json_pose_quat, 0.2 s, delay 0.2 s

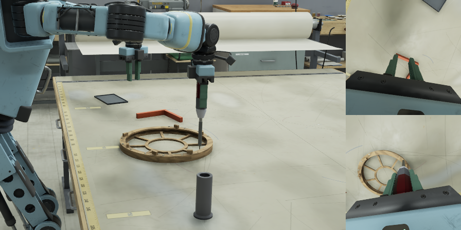R 541 -337 185, 0 0 -100, -9 -100 0, 32. L 430 195 151, 0 0 -100, 87 49 0, 30. Base. Camera 29 -1913 620, 25 93 -28, 97 -25 2
{"right": {"position": [0.541, -0.337, 0.185], "rotation": [0.002, 0.999, -0.043, 0.001], "gripper": 0.032}, "left": {"position": [0.430, 0.195, 0.151], "rotation": [0.001, -0.505, -0.863, 0.002], "gripper": 0.030}, "base": [0.000, 0.000, 0.000]}

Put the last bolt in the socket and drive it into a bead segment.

{"right": {"position": [0.539, -0.337, 0.184], "gripper": 0.000}, "left": {"position": [0.429, 0.195, 0.152], "rotation": [0.001, -0.504, -0.864, 0.003]}}
